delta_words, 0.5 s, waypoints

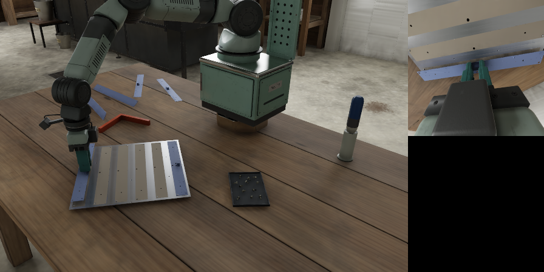R -339 572 865, 0 100 0, 17 0 -99, 17. Camera 609, 0 48 88, 100 0 0

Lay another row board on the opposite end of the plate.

R right 1 down 6 near 3 ccw 1 close 17
